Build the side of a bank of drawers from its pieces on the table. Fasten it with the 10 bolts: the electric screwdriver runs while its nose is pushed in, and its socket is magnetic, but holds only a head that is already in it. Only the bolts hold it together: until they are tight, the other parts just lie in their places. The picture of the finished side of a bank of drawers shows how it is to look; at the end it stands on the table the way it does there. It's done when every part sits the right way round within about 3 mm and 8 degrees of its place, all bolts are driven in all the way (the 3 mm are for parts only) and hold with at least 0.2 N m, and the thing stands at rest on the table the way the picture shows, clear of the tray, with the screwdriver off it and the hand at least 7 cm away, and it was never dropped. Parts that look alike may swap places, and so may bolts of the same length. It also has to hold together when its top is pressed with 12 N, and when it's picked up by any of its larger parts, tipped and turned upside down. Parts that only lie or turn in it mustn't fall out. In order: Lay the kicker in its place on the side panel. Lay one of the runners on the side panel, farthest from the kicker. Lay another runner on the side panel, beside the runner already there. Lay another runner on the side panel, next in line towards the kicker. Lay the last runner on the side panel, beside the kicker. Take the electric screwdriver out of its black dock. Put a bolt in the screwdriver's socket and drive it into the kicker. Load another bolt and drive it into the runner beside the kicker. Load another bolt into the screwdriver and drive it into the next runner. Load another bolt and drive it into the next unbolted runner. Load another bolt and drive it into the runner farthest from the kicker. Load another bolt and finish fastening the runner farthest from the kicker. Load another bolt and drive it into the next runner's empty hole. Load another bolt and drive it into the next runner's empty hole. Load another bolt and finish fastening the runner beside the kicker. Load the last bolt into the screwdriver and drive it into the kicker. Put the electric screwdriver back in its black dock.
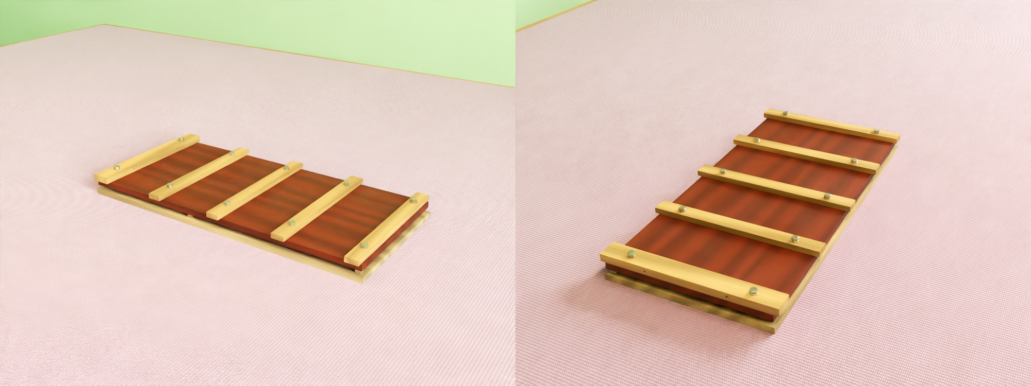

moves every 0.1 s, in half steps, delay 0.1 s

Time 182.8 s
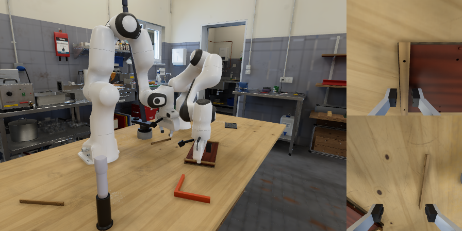C514 R490602545500600500437500578067e436458512 L532612480500600500528500596023e550494575

L510464519500504500500
L518462530500506500500
L526466547500508500500
L533470563500510500505
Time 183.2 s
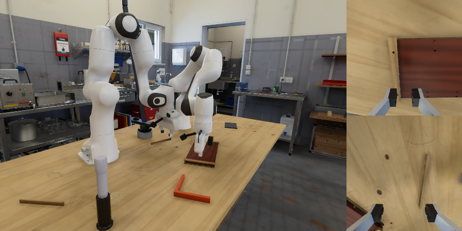C514 R490602545500600500437500578067e436458512 L535605485500600499531501595023e550488580

L543478578500512500500
L551486587501512501500
L550490594501514501500
L548492598503514500504e509458564
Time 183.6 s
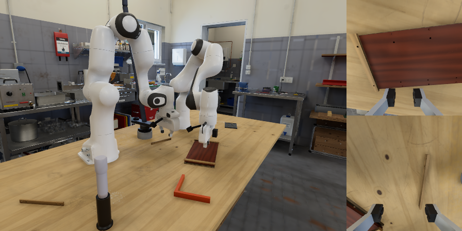C514 R490602545500600500437500578067e436458512 L543600499500600499539501592028e552477591

L544492600503514500500
L544494600501514501500
L540496601501514501500
L541500602503514500504
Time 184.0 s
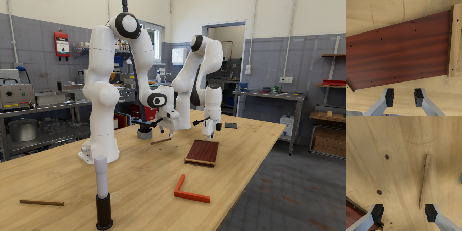C514 R490602545500600500437500578067e436458512 L552598520500600499549501587032e552468605

L540498601503514500500
L538494599501516501500
L540494601501514501500
L540496601503514500504
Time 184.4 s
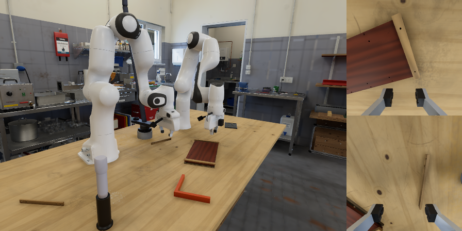C514 R490602545500600500437500578067e436458512 L562597544500600499560501580036e546461616

L541498599503514500500
L547496597501514499500
L555496594501514499500
L558494591501514499504
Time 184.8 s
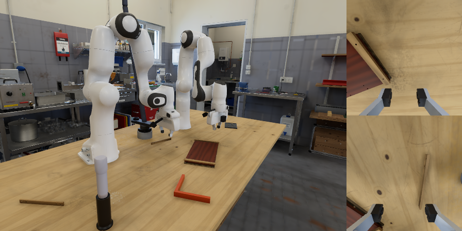C514 R490602545500600500437500578067e436458512 L571597565500600499568501573040e535456623

L561494591503514500500
L563494590501514499500
L563496590501514499500
L561498588501514499504
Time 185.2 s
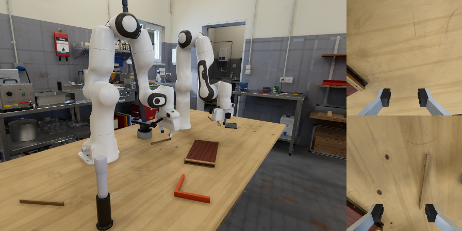C514 R490602545500600500437500578067e436458512 L584596585500600499576501565044e530455625

L560500590501512499500
L554500593501512499500
L547500597501514499500
L540502601500514500504
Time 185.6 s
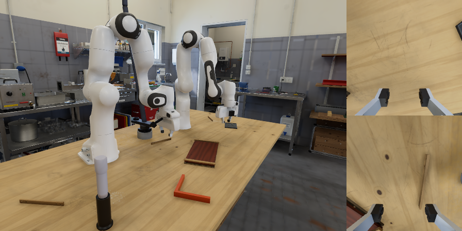C514 R490602545500600500437500578067e436458512 L596597604500600500583500556048e533455629

L531504604500514500500
L526504604501514499500
L519502605501514499500
L513502605501512499505
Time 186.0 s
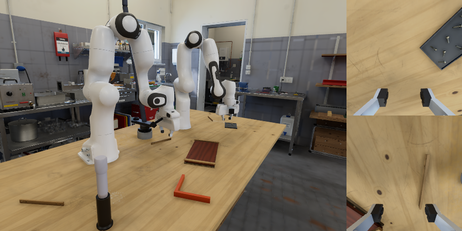C514 R490602545500600500437500578067e436458512 L603597626500600499589501546052e537455634

L504500608503512500500
L497500609503514500500
L490500610500514500500
L485502607500514500504
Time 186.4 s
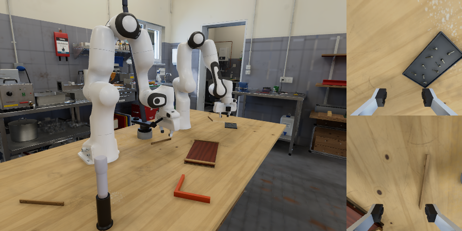C514 R490602545500600500437500578067e436458512 L603598649500600500593500536057e538455640

L476506604501514499500
L469508600503512500500
L461510597501512501500
L456510598501514499507
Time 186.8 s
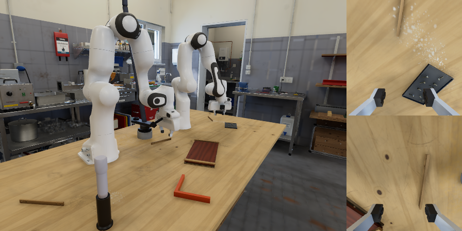C514 R490602545500600500437500578067e436458512 L598599668500600500596500527061e538455646

L452508597501514499500
L448508593501512501500
L445508587501512501500
L444508577501512501500
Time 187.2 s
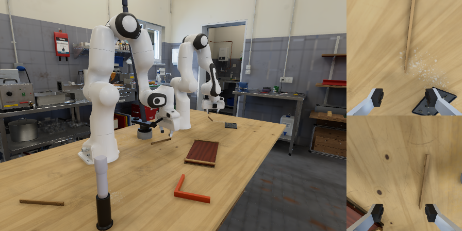C514 R490602545500600500437500578067e436458512 L587601691500600499599500515068e538456653

L454506562503510500500e490504530
L464506546503506500500
L474504531500504500500
L483502520500502500500
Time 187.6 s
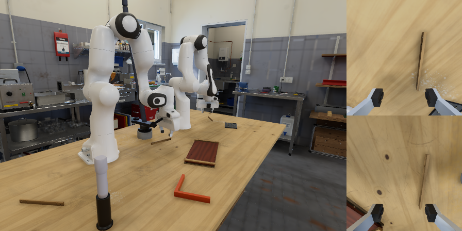C514 R490602545500600500437500578067e436458512 L578602703500600500600500508068e537457659

L493502510
hold
hold
hold
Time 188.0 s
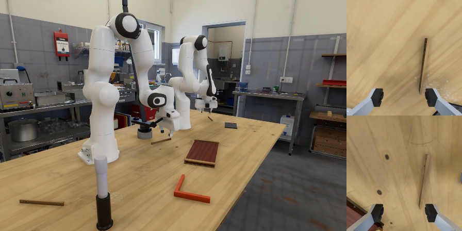C514 R490602545500600500437500578067e436458512 L576603705500600500600500508068e536457660

hold
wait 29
R499504501
R497512503501500501500
R494520506503500503512
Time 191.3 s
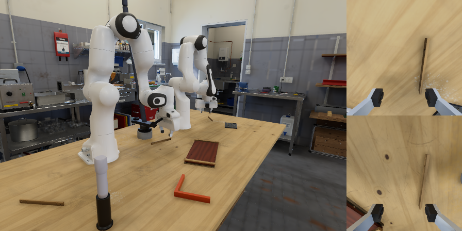C514 R490602545500600500437500578067e436458512 L576603705500600500600500508068e536457660

R493530507504500504500e522514529
R493536510504500504500
R494540508504500501500
R494538506503500500500
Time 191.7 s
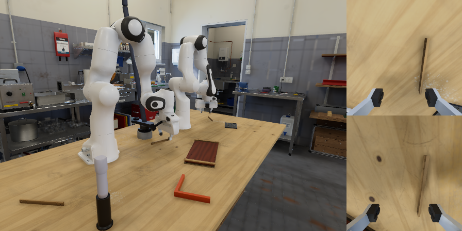C514 R488608547497600503437496578079e441461517 L576603705500600500600500508068e536457660

R496532501
R500522500
R501514501
R501508499
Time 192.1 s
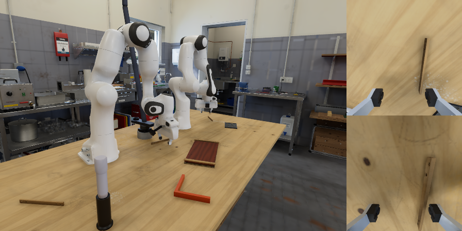C514 R488615547497600504437495578079e447465521 L576603705500600500600500508068e536457660

R504504493
R506502489
R507500490
R507500493
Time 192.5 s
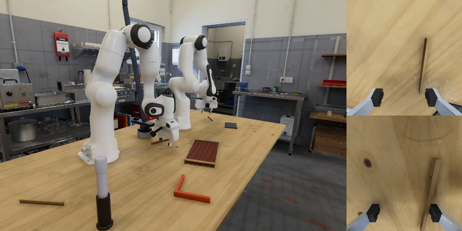C514 R489616546497600504437495578079e449466521 L576603705500600500600500508068e536457660

hold
R501500499
hold
hold
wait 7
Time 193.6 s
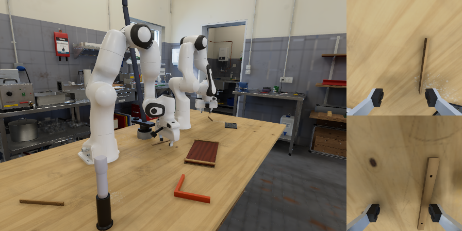C514 R490616545497600504437495578079e449466520 L576603705500600500600500508068e536457660

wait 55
R499500501499500499500
R499498504496500496500
R496500507493500496500
R494502506494500497500
R496506501
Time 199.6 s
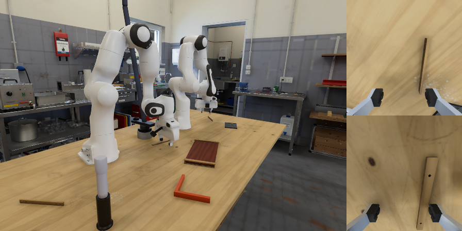C514 R489616546499600501437498578079e447466523 L576603705500600500600500508068e536457660

R500508500
R500508500
R500504500
hold
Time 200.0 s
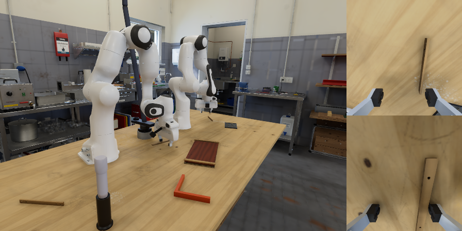C514 R489617546500600500437500578079e448467525 L576603705500600500600500508068e536457660

hold
R500500500500500500490
hold
hold
hold
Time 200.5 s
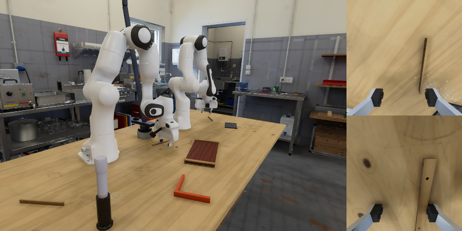C514 R489618546500600500437500578070e448467525 L576603705500600500600500508068e536457660

R500500500500500500486
hold
hold
hold
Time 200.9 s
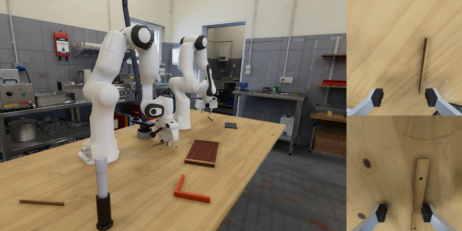C514 R489618546500600500437500578056e448467525 L576603705500600500600500508068e536457660

R500500500500500500486
hold
hold
hold
R500500500500500500486
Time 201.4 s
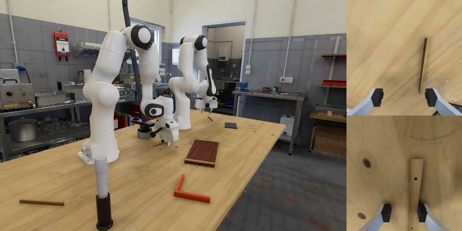C514 R489618546500600500437500578042e448467525 L576603705500600500600500508068e536457660

hold
hold
hold
R500500500500500500488
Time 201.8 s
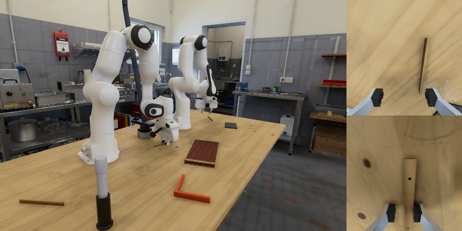C514 R489618546500600500437500578028e448467525 L576603705500600500600500508068e536457660

hold
hold
hold
R500500500500500500493
hold
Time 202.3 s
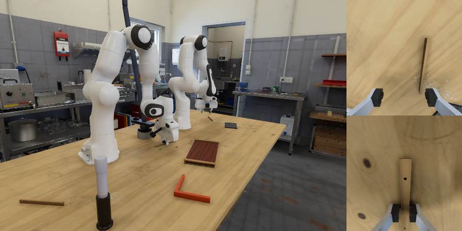C514 R489618546500600500437500578016e448467525 L576603705500600500600500508068e536457660

hold
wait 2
R500500500500500500490
hold
hold
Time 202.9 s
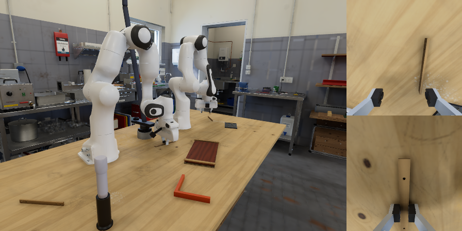C514 R489617546500600500437500578012e448467525 L576603705500600500600500508068e536457660

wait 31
R503496497
R504490496
R507480490
R511470486500498500500
R519462479500492500500
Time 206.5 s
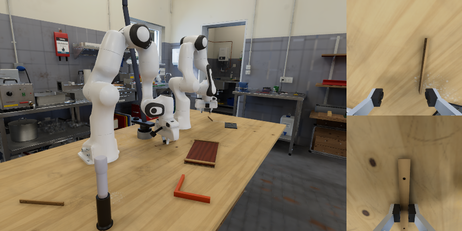C514 R490615545500600500437500578012e446466523 L576603705500600500600500508068e536457660

R524458473500484500500
R532456466500472500500
R537460461500462500500
R542466457500450500500
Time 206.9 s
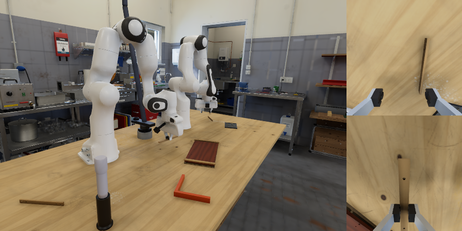C514 R494608541500600500430500571012e441461516 L576603705500600500600500508068e536457660

R544472454500440500500
R550478451499434499500
R553484448499432499500
R553488448500430500500
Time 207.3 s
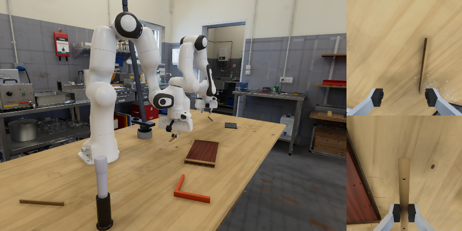C514 R504600530500600500405500531012e440459508 L576603705500600500600500508068e536457660

R553492448500428500500
R553496448500428500500
R554500447499430499500e526510492
R554500447499430499500
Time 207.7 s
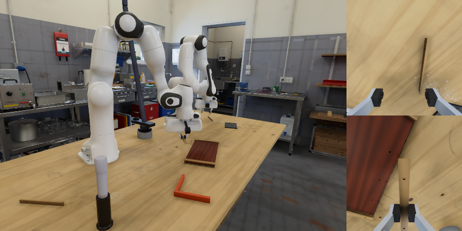C514 R515599519500600500403500477012e444460504 L576603705500600500600500508068e536457660

R553502448500428500500
R553506448500430500500
R550512451500432500500
R543520455500438497500
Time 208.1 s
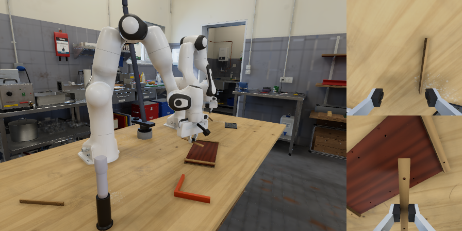C514 R527599508500600500428500431012e451463501 L576603705500600500600500508068e536457660

R537526461500446497500
R529530469500458500500
R523530478500470500500e533522493
R513530487501482499500
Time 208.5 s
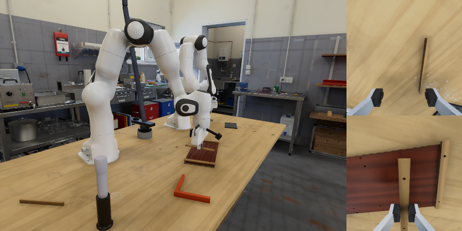C514 R535604499500600500462500407012e459468497 L576603705500600500600500508068e536457660

R506526494499490499500
R503520497499496499500
R501512499
R500508500
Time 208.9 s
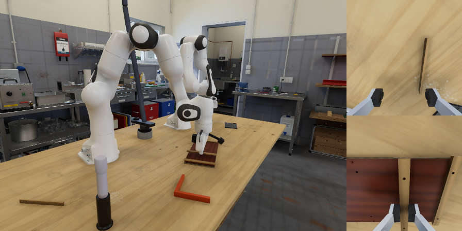C514 R537609498500600500471500404012e464471497 L576603705500600500600500508068e536457660

hold
R500500500
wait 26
R500502500
R500508500
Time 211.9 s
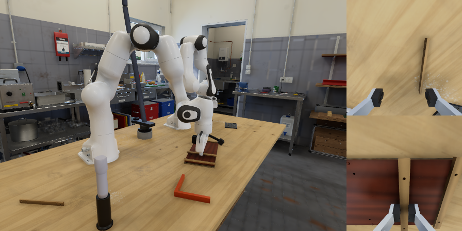C514 R537611497501600500471500404012e464472496 L576603705500600500600500508068e536457660

R500512500
R500512500
R501508501
R501506501
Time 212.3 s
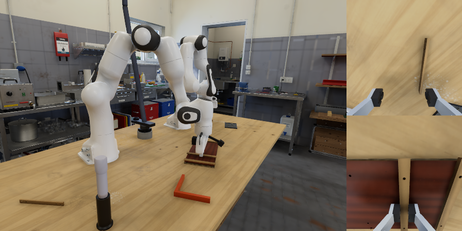C514 R537613497500600500471500404012e466473496 L576603705500600500600500508068e536457660

hold
hold
hold
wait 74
R499502501501500501515
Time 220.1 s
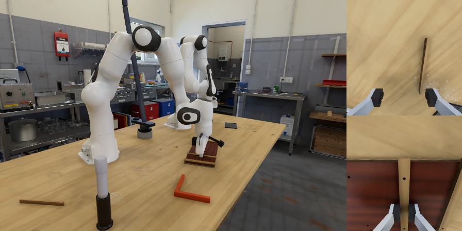C514 R537613498501600500471500404012e466473496 L576603705500600500600500508068e536457660

R499502501501500501504
hold
hold
R501498499500500500507
hold
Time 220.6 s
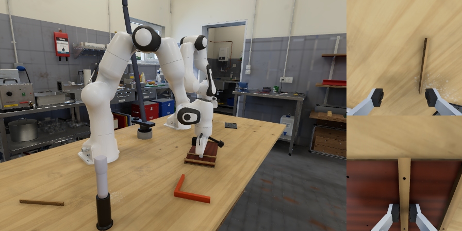C514 R537614498500600500471500404016e466474496 L576603705500600500600500508068e536457660

hold
R501498501
R501496501
R500492500
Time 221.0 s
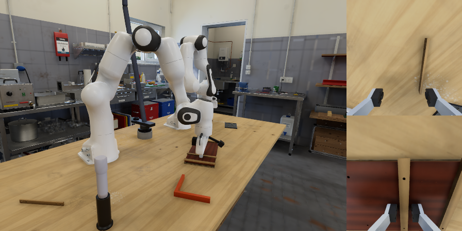C514 R537613498500600500471500404023e466474496 L576603705500600500600500508068e536457660

R499486499
R497478497
R490470493500504500500
R479464484500512500500
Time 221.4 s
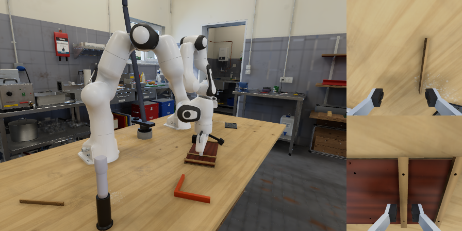C514 R537610497500600500471500404023e464472496 L576603705500600500600500508068e536457660

R466462477500518500500
R449464468500524500500
R435466460500532500506
R427470448499538501500
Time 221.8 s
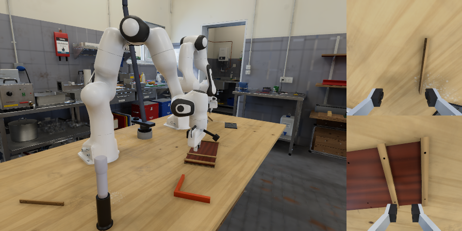C514 R528602492501600500457501410023e455465495 L576603705500600500600500508068e536457660

R420472441500542503500
R419472437501544501500
R419470437501544501505
R417468438500544503500
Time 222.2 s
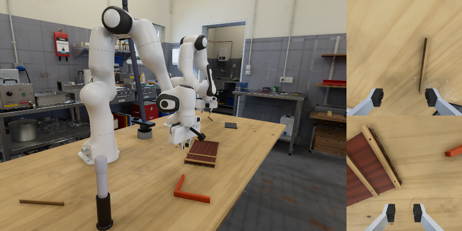C514 R511595479501600500431501428034e440458492 L576603705500600500600500508068e536457660

R420466435499544501500
R424466431499544501500
R430466426500544503505
R437462421501544501500e419496495
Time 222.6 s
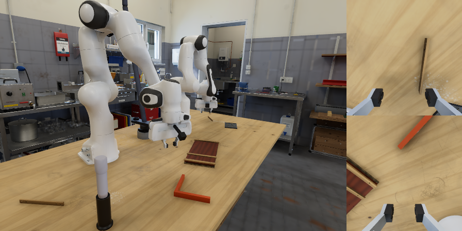C514 R495588465501600500411501454039e422453490 L576603705500600500600500508068e536457660

R442460417500544500500
R443462416499544501500
R442464414500544503505
R436468417500544503500
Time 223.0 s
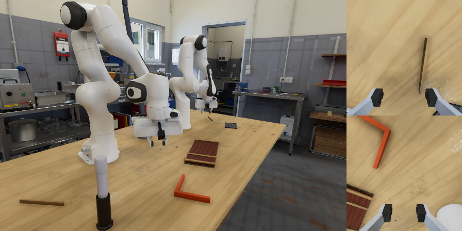C514 R482580448501600500401501485044e406453490 L576603705500600500600500508068e536457660

R432470419499546501500
R429470421499546501500
R425472426499544501505
R419478431499544501500
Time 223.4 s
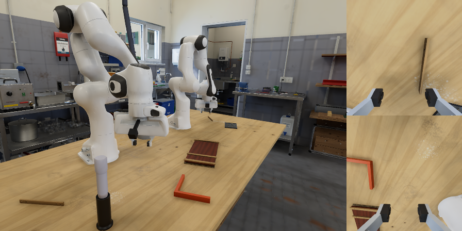C514 R467574431501600500402501519049e397454495 L576603705500600500600500508068e536457660

R414482438499544501500
R410486442499544501500
R406490449499544501505
R402496456500546503500
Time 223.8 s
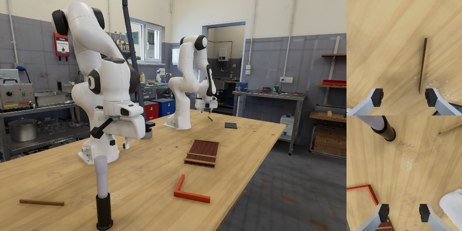C514 R449571419501600500413501549054e392455500 L576603705500600500600500508068e536457660

R399504462500546503500
R399512468499544501500
R399522471499544501505
R401530471499544501500
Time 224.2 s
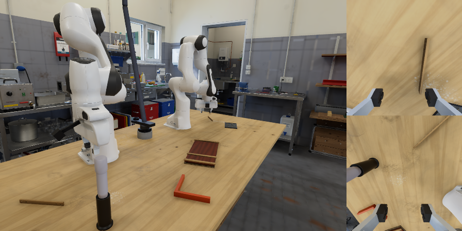C514 R428572412501600500434501575059e391456503 L576603705500600500600500508068e536457660

R403540469500546503500
R408544466500546503500
R414552464500544503505
R420560461499544501500
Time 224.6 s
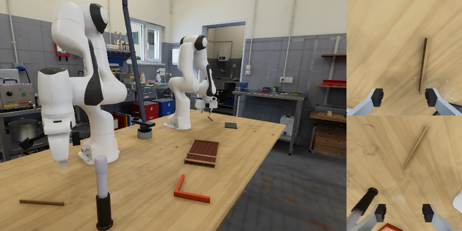C514 R408581405501600500462500593064e397454496 L576603705500600500600500508068e536457660

R427568460499544501504
R434566461500540503500
R444560465499534504500
R457552470499528504500
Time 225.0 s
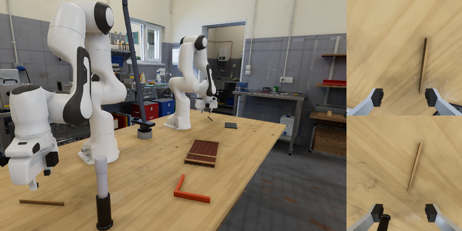C514 R393594398501600501492499600068e410456473 L576603705500600500600500508068e536457660

R469542477500522503500
R479530484499514501500
R489518491499508501500
hold
